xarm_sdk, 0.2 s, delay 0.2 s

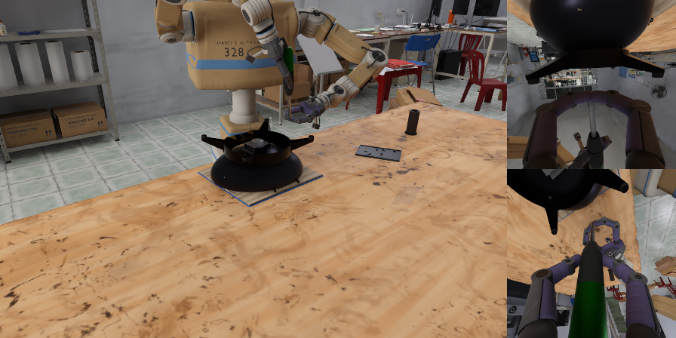R 418 30 271, 0 45 -89, -98 18 9, 26, tips 0 -22 146, 0 21 146. L 409 42 143, 41 -89 -17, 91 42 0, 0, tips 0 7 130, 0 -6 130. Base. Camera 1518 -424 542, -86 26 -43, 30 96 0
right.set_servo_cartesian([417.7, 30.4, 270.9, 174.5, 26.2, -102.8])
right.set_gripper_position(177)
right.move_thumb(0.0, -21.7, 145.6)
right.move_index(0.0, 21.2, 145.7)
left.set_servo_cartesian([409.3, 42.4, 143.4, -179.7, 80.1, 115.1])
left.set_gripper_position(0)
left.move_thumb(0.0, 6.6, 129.8)
left.move_index(0.0, -6.2, 130.3)
base.move(0.0, 0.0, 0.0)

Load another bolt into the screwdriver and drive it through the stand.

right.set_servo_cartesian([417.5, 30.1, 274.0, 174.5, 26.2, -102.8])
right.set_gripper_position(77)
right.move_thumb(0.0, 5.4, 133.5)
right.move_index(0.0, -18.2, 124.1)
left.set_servo_cartesian([409.2, 42.2, 144.0, -179.8, 80.0, 115.0])
left.move_thumb(0.0, -0.2, 124.3)
left.move_index(0.0, 4.5, 123.2)
base.move(0.0, -0.2, 0.0)
